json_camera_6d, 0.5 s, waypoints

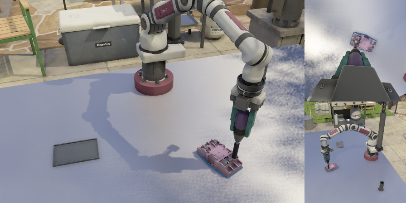R 254 81 887, 1 80 60, -78 -37 50, 34. Camera 744, -1 -80 -59
{"arm": {"position": [0.254, 0.081, 0.887], "rotation": [-0.622, 0.471, -0.625, -0.783, -0.368, 0.501], "gripper": 0.034}}

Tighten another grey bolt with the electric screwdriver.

{"arm": {"position": [0.252, 0.067, 0.873], "rotation": [-0.622, 0.455, -0.637, -0.783, -0.373, 0.497], "gripper": 0.024}}
